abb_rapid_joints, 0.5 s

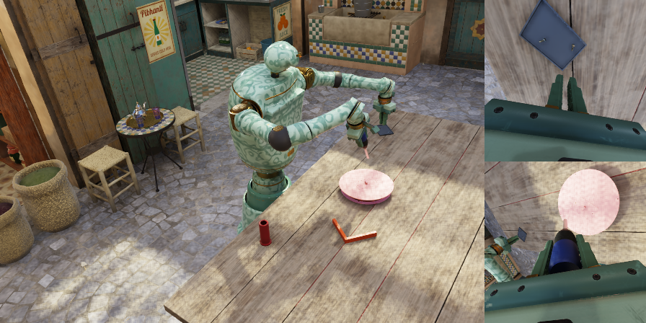R joints 107 29 -84 88 136 -88 85, 536 -31 294, 0 49 -87, 1 -87 -49, 37. L joints 12 69 0 99 108 -117 -61, 406 520 84, 0 0 -100, 95 -30 0, 10. Torso joints 273. Base. Camera 1138 -1416 1173, -57 62 -54, 78 62 -11
T_ROB_R: MoveAbsJ [106.8,28.6,-84.2,88.1,136.0,-87.8,84.6], vmax, fine, tool0;
T_ROB_R: g_MoveTo 37.1;
T_ROB_L: MoveAbsJ [12.0,68.6,0.0,98.7,107.9,-116.5,-60.7], vmax, fine, tool0;
T_ROB_L: g_MoveTo 9.7;
Set_torso [273.3];
Set_base [0.0,0.0,0.0];

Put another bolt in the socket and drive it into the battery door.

T_ROB_R: MoveAbsJ [106.8,28.8,-84.1,88.2,136.0,-87.8,84.6], vmax, fine, tool0;
T_ROB_R: g_MoveTo 20.4;
T_ROB_L: MoveAbsJ [11.9,68.6,0.1,98.8,107.9,-116.5,-60.7], vmax, fine, tool0;
T_ROB_L: g_MoveTo 9.9;
Set_base [-0.1,48.6,0.1];
